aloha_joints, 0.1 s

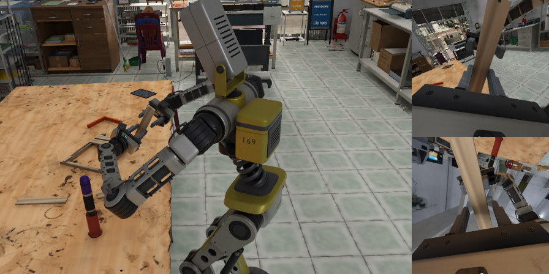R joints 73 52 -92 107 3 36 -140, 408 -11 1011, -1 100 1, -87 0 -49, 52. L joints 41 42 -53 99 141 -46 -113, 431 11 970, 1 -100 0, -87 0 -50, 33. Torso joints 372. Base. Camera -450 1101 1664, 42 -78 -47, -89 -46 -2
[0.720, 0.728, -0.926, 1.730, 2.469, -0.799, -1.973, 0.30, 1.281, 0.907, -1.601, 1.875, 0.049, 0.621, -2.441, 0.47, 0.372, 0.000, 0.000, 0.000]

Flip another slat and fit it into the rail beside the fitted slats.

[0.720, 0.728, -0.925, 1.730, 2.470, -0.799, -1.974, 0.00, 1.270, 0.897, -1.593, 1.872, 0.053, 0.616, -2.447, 0.47, 0.372, 0.000, 0.000, 0.000]
